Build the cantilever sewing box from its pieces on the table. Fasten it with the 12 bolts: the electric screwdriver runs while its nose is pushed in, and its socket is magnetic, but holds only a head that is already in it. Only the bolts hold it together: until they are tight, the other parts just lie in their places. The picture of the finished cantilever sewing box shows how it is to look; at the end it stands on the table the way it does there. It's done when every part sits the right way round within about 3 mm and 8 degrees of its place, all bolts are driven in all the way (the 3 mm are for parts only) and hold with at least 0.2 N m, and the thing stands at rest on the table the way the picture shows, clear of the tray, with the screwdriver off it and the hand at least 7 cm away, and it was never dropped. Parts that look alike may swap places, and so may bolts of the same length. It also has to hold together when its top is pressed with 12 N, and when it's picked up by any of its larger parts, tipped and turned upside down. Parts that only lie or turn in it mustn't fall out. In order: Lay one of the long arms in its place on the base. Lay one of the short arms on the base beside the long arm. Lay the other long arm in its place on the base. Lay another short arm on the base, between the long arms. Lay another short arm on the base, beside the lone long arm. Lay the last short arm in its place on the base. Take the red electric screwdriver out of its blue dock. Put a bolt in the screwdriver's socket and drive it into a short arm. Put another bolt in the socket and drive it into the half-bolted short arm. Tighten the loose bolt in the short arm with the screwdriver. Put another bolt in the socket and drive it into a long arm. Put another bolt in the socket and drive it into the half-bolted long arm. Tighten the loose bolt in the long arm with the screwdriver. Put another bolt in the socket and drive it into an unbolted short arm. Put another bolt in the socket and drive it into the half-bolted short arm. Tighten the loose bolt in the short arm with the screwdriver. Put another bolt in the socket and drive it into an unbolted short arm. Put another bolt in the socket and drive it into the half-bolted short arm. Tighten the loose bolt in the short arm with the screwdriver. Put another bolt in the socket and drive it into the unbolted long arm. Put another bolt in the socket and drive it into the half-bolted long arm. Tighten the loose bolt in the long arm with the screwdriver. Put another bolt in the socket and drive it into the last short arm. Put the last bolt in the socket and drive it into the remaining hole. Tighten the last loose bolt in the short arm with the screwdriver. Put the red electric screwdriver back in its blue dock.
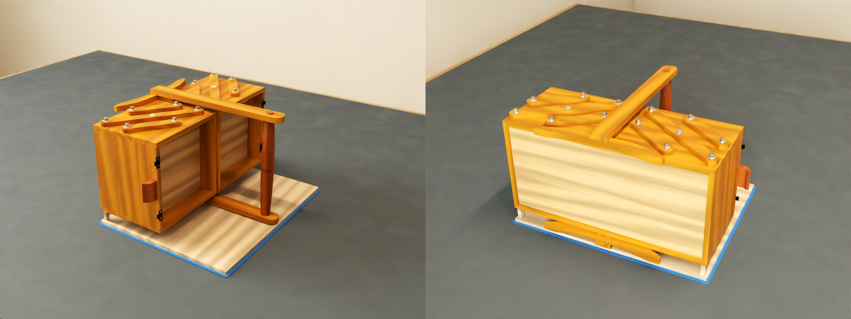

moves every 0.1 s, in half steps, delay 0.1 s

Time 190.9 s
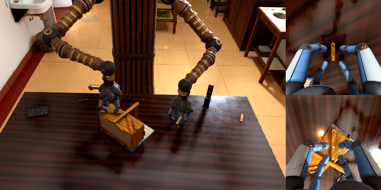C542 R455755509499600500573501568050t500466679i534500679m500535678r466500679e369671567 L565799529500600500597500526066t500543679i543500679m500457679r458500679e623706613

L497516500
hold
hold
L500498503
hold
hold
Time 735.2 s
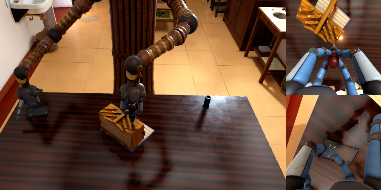C542 R309793552492600501597508478010t500485663i644500659m500515663r354500658e342712652 L488721470496600500576503565028t500523678i522500677m501476678r476500678e560637548

Re497508492 Lt501471481
Lt501471481e486498498
Re497508492 Lt501471481
Lt501471481e486496498
Re498508493 Lt501471481
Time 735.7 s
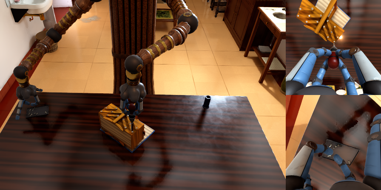C542 R309794552492600501597508478010t500485663i644500659m500515663r354500658e342711652 L488722470496600500576503565028t500523678i522500677m501476678r476500678e560637548

Lt501471481m500541471e486498498
Re497508492 Lt501471481
Lt501471481e486496498
Re497508492 Lt501471481
Lt501471481e486498498
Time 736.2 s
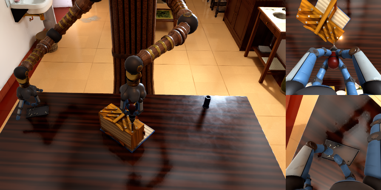C542 R309793552492600501597508478010t500485663i644500659m500515663r354500658e342712652 L488721470496600500576503565028t500523678i522500677m501476678r476500678e560637548

Re497508492 Lt501471481
Lt501471481e486498498
Re497508492 Lt501471481i462502473
Lt501471481e486496498
Re497508492 Lt501471481
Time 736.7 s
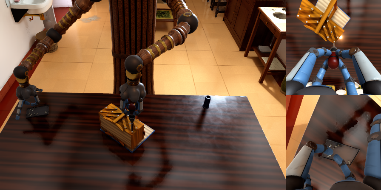C542 R309794552492600501597508478010t500485663i644500659m500515663r354500658e342711652 L488722470496600500576503565028t500523678i522500677m500476678r476500678e560637548

Lt501471481r537500475e486498498
Re498508493 Lt501471481
Lt501471481e486496498
Re497508492 Lt501471481
Lt501471481e486498498
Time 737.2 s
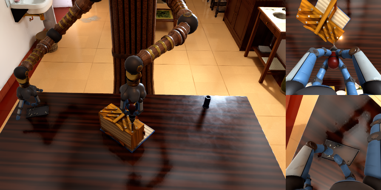C542 R309793552492600501597508478010t500485663i644500659m500515663r354500658e342712652 L488721470496600500576503565028t500523678i522500677m500476678r476500678e560637548

Re497508492 Lt501471481
Lt501471481e486498498
Re497508492 Lt501471481
Lt501471481e486496498
Re497508492 Lt501471481
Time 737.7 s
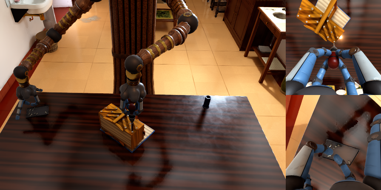C542 R309794552492600501597508478010t500485663i644500659m500515663r354500658e342711652 L488722470496600500576503565028t500523678i522500677m500476678r476500678e560637548

Lt501471481e486498498
Re497508492 Lt501471481
Lt501471481e486496498
Re498508493 Lt501471481
Lt501471481e486498498
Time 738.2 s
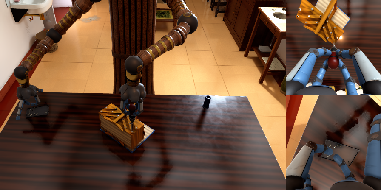C542 R309793552492600501597508478010t500485663i644500659m500515663r354500658e342712652 L488721470496600500576503565028t500523678i522500677m500476678r476500678e560637548

Re497508492 Lt501471481
Lt501471481e486498498
Re497508492 Lt501471481
Lt501471481e486496498
Re497508492 Lt501471481
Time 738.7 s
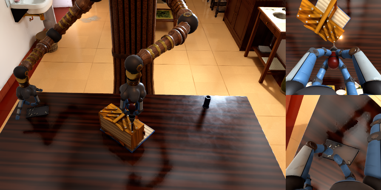C542 R309794552492600501597508478010t500485663i644500659m500515663r354500658e342711652 L488722470496600500576503565028t500523678i522500677m500476678r476500678e560637548

Lt501471481e486498498
Re497508492 Lt501471481
Lt501471481e486496498
Re497508492 Lt501471481
Lt501471481e486498498
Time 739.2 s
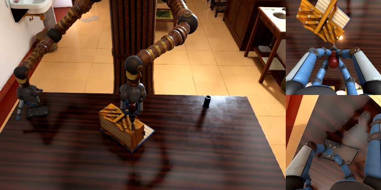C542 R309793552492600501597508478010t500485663i644500659m500515663r354500658e342712652 L488721470496600500576503565028t500523678i522500677m500476678r476500678e560637548

Re498508493 Lt501471481
Lt501471481e486496498
Re497508492 Lt501471481
Lt501471481e486498498
Re497508492 Lt501471481
